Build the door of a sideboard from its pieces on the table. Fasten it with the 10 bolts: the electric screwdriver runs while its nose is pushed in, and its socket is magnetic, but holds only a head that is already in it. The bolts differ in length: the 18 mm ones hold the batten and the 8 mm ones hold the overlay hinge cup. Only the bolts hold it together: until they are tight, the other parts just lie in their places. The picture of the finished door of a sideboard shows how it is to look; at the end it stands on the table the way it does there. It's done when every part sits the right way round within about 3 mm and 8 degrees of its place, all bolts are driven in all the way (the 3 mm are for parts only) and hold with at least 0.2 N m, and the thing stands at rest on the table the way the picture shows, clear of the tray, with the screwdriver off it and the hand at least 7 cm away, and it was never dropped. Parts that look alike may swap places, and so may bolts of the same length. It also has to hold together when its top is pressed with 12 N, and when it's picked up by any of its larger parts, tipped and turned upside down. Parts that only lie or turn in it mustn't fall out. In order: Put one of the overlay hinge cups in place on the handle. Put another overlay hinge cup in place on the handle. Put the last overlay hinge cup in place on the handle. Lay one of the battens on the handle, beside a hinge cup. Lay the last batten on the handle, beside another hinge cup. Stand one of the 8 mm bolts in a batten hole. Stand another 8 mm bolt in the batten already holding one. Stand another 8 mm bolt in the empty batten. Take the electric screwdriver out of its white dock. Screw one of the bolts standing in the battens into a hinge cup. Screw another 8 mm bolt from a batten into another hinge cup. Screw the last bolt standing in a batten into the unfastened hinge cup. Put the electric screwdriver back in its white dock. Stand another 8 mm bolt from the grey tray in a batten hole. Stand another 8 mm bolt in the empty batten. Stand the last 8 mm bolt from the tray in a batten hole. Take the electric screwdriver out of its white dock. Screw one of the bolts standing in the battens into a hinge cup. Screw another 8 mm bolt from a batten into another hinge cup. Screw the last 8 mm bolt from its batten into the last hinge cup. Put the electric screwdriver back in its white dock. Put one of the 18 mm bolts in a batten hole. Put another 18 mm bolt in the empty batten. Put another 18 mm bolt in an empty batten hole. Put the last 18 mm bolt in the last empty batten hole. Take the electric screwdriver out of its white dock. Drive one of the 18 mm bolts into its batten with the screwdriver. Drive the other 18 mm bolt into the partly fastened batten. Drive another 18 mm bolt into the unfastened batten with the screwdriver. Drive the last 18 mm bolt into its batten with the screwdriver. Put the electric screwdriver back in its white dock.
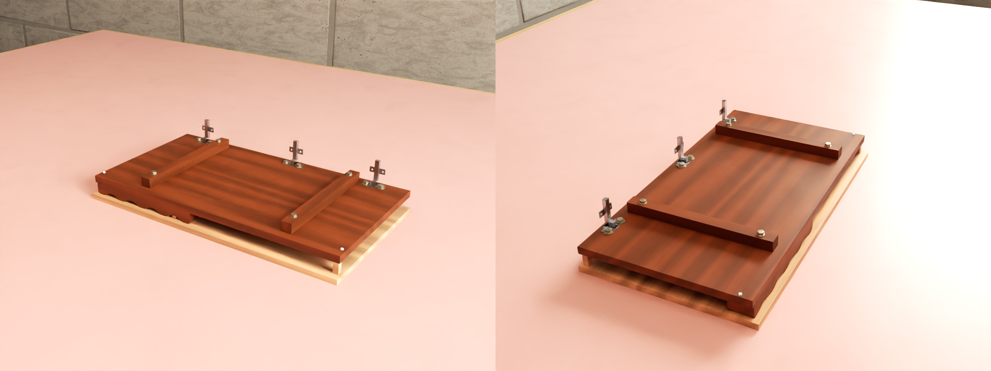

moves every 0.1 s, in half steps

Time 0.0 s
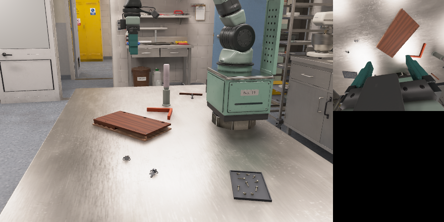C517 R469529544500600500484500599094e538434567

hold
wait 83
R502502496500502500460
R504510488500508500460
R507518478500516500460
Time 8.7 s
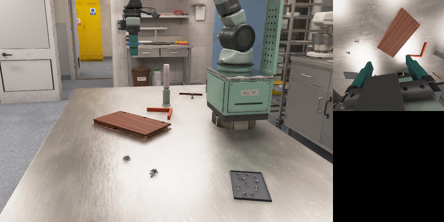C517 R470531542500600500488500599087e538434567

R509528466500524500500
R512534458500530500460
R514538452500534500464
R516540451500538500500
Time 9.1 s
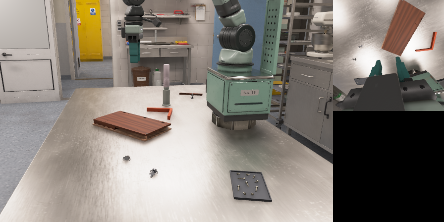C517 R472538533500600500510500600034e536436562

R516540449500538500500
R516542449500538500500
R514542448500538500500
R516542449500536500500
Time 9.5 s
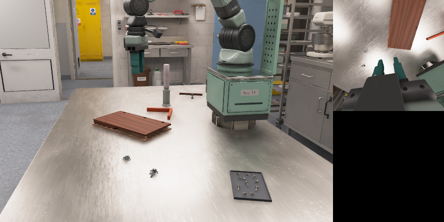C517 R475546523500600500536499593029e534440554

R516540449500536502500
R518540447498538502500
R516540447498538500500
R514540448500538500500
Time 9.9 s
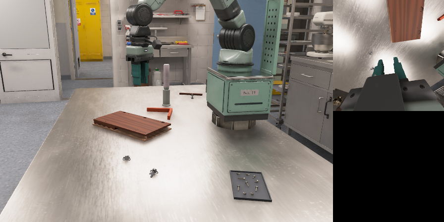C517 R479555512500600500560500580029e533444545

R516540449500538500500
R516540449500538500500
R516540447500538500500
R516542447500538500500
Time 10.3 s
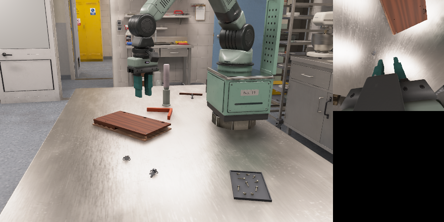C517 R482563501500600500579500561029e533450536

R516542447500538500500
R516542449500536500500
R518542447500536502500
R518542447498538502500
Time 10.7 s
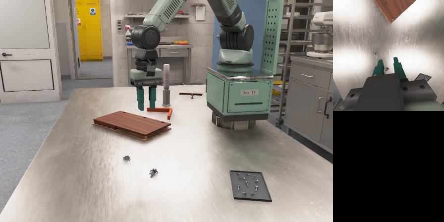C517 R485572490500600500593500538029e534457526

R516540447498538500500
R516540451500538500500
R516540451500538500500
R516542449500538500500
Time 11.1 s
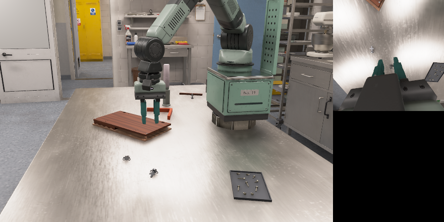C517 R488580480500600500599500511029e537465517

R514542448500538500500
R516540449500536502500
R516540449498536502500
R516540449498536500500
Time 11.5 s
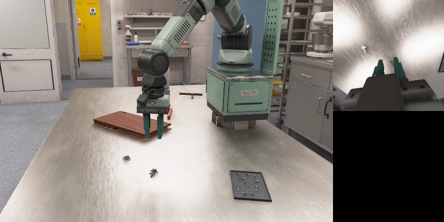C517 R492588469500600500599500485029e540475508

R512536454500534500500
R511532460500528500500
R509524468500522500500
R505516480500516500500
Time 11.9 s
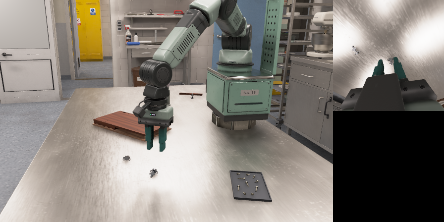C517 R494594462500600500594500466029e542484503

R502508488
hold
hold
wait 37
R500500498500500500507
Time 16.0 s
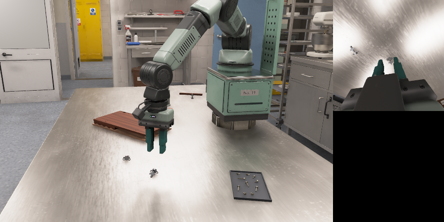C517 R494595461500600500594500465029e542485502

R498502492500496500500
R495508484500492500500
R491522480500488500500
R493534478498488500500
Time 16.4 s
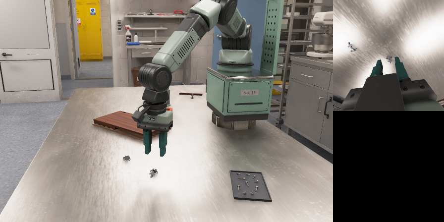C517 R493597458500600500595500469036e541489501

R495538484498492500500
R496536492
R498528498500498500500
R500518498
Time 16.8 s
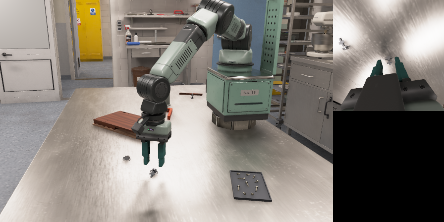C517 R492604456500600500596500473036e539496500

R500510500
hold
hold
hold
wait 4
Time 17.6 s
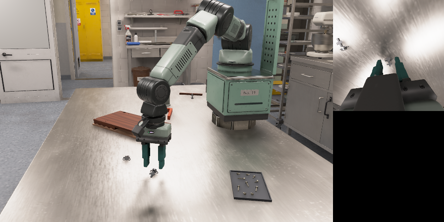C517 R492605456500600500596500473036e539497500

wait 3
R500502500
R500506500
R500510500
R500512500
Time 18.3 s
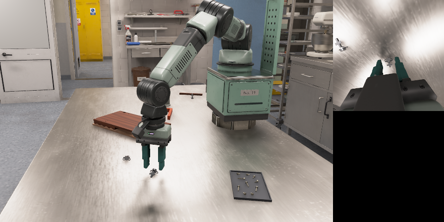C517 R492607456500600500596500473036e539497500

R500514500
R500512500
R500512500
R500510500
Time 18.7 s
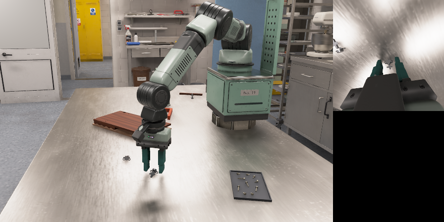C517 R492609456500600500596500473036e538499500

R500510500
R500508500
R500508500
R500506500
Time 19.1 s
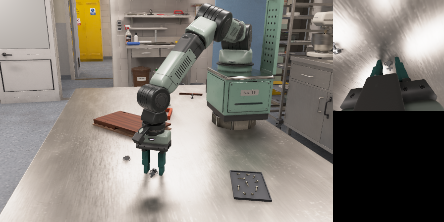C517 R492611456500600500596500473036e538501500

R500504500
R500504500
R500500500
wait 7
R500498498
R500498498500500500495
R500498500
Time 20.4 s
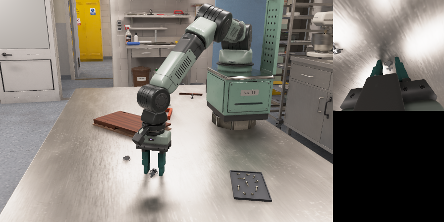C517 R492611456500600500596500473032e538501500

R500500500500500500495
R500500500
R500500500500500500495
hold
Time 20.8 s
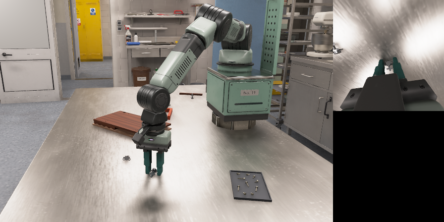C517 R492611456500600500596500473026e538501500

hold
hold
R500500500500500500495
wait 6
R500492500
R500484500
R500478500
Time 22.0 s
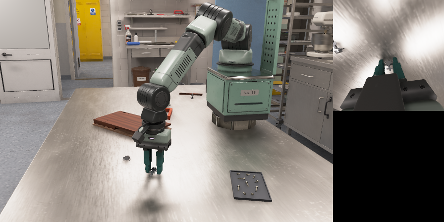C517 R492609456500600500596500473026e538500500

R502480502
R508482506500494500500
R514488511500486500500
R521494519500476500500
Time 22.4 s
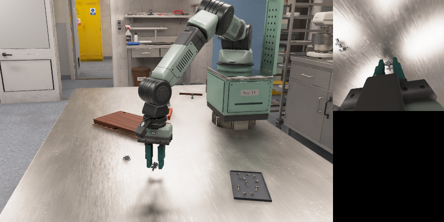C517 R493606457500600500597500478026e539495500

R527496525500468500500
R533498529500464500500
R533498529500464500500
R533498531502462500500
